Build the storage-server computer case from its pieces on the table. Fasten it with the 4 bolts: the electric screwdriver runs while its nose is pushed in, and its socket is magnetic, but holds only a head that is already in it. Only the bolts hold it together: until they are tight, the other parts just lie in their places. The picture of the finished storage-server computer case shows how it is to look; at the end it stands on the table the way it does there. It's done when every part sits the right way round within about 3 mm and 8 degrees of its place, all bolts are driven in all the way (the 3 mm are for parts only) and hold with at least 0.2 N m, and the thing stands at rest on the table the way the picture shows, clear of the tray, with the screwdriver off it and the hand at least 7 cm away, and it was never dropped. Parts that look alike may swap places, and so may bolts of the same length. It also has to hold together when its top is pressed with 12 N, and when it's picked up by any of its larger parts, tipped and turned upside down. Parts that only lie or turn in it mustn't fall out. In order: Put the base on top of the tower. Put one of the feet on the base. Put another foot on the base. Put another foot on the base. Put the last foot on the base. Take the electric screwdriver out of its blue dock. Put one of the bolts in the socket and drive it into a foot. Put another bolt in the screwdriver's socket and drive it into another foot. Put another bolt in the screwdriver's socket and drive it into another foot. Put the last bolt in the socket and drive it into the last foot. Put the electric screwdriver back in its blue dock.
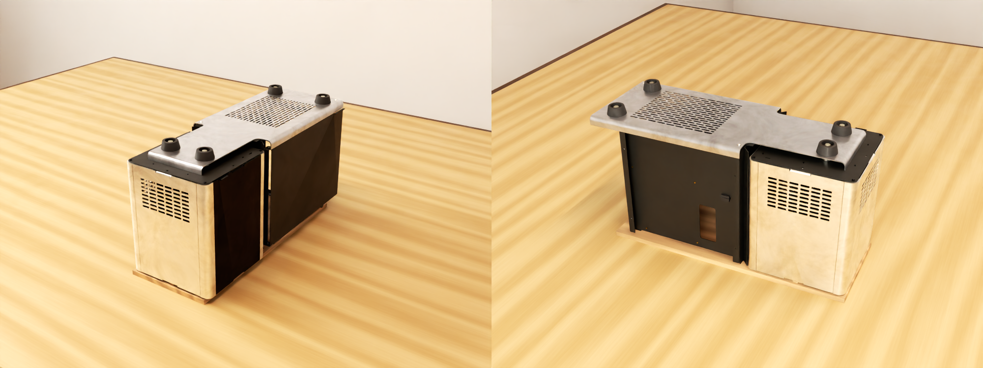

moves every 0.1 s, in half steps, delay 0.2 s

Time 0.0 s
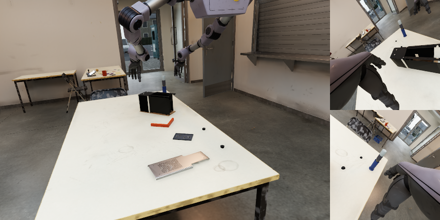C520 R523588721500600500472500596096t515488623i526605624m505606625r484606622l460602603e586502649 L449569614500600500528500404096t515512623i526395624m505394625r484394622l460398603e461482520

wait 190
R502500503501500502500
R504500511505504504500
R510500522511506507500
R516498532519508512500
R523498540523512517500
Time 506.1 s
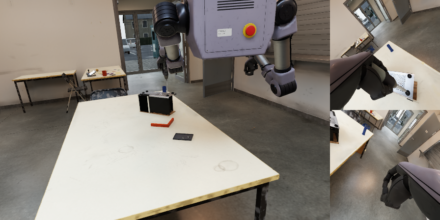C520 R632573589500600500492500600000t516541608i521551608m505544569r489541561l473538556e638569497 L496567641498600504518504402024t515479624i522438625m505442625r488457556l472460551e512540538

L500508500
L502508499
L502508499
hold
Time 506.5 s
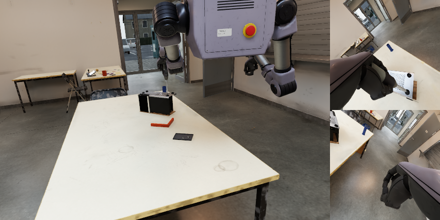C520 R632573589500600500492500600000t516541608i521551608m505544569r489541561l473538556e638569497 L496569640498600504518504402024t515479624i522438625m505442625r488457556l472460551e512540537

hold
hold
hold
hold
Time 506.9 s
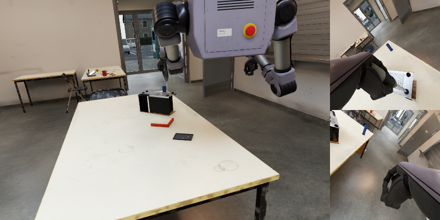C520 R632573589500600500492500600000t516541608i521551608m505544569r489541561l473538556e638569497 L496570640498600504518504402024t515479624i522438625m505442625r488457556l472460551e512541537

hold
hold
hold
hold
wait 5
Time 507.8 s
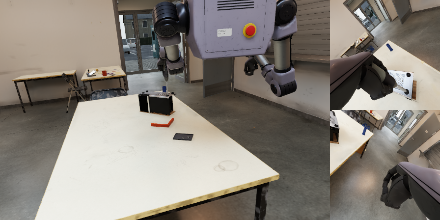C520 R632573589500600500492500600000t516541608i521551608m505544569r489541561l473538556e638569497 L496570640498600504518504402024t515479624i522438625m505442625r488457556l472460551e512541537

hold
hold
hold
hold
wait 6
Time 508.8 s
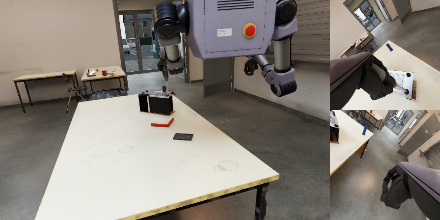C520 R632573589500600500492500600000t516541608i521551608m505544569r489541561l473538556e638569497 L496570640498600504518504402024t515479624i522438625m505442625r488457556l472460551e512541537

hold
hold
hold
hold
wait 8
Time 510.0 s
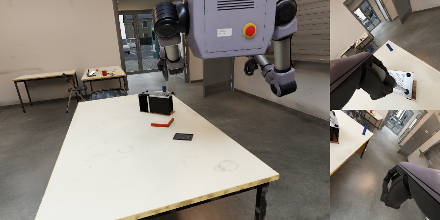C520 R632573589500600500492500600000t516541608i521551608m505544569r489541561l473538556e638569497 L496570640498600504518504402024t515479624i522438625m505442625r488457556l472460551e512541537

L498498501
L497500502
L496502500
L499502498
L500502500
L501502502
